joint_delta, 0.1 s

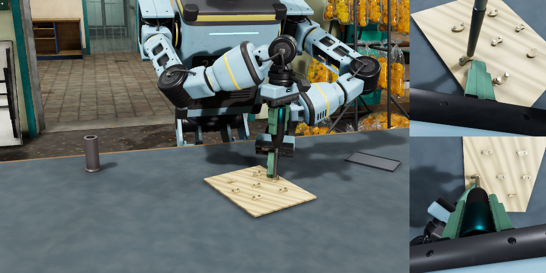R joints 91 0 -54 77 54 -116 31, 528 10 165, -1 -1 -100, 50 -86 0, 35. L joints 94 27 -110 112 -1 -58 -89, 500 9 22, 71 -40 -58, -50 -87 0, 0. Torso joints 411. Base. Camera 1534 -445 513, -92 23 -32, 24 97 0

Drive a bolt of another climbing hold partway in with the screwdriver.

R499500499499499501499490 L499498497494506504499500 B500500500
